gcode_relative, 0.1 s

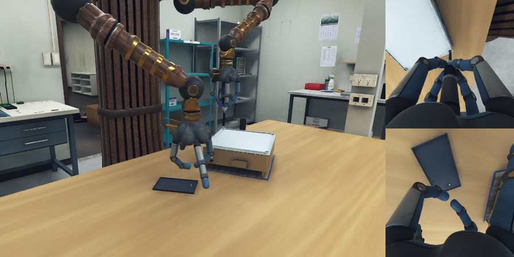R 616 -231 835, -5 9 -100, 50 87 5, 11, tips 0 -15 163, 146 0 158, 0 15 162, -146 0 157. L 432 186 999, 0 1 -100, -71 -70 0, 22, tips 0 20 178, 20 -2 177, -4 -22 177, -22 3 178. Base. Camera 1210 -852 1198, -67 70 -25, 72 69 1

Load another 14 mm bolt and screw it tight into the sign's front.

T1 G91 G1 X2.6 Y-1.0 Z-11.7 A-1.2 B-0.6 C0.9 S10.3
T2 G91 G1 X0.0 Y0.0 Z0.0 A0.0 B0.0 C0.0 S7.4
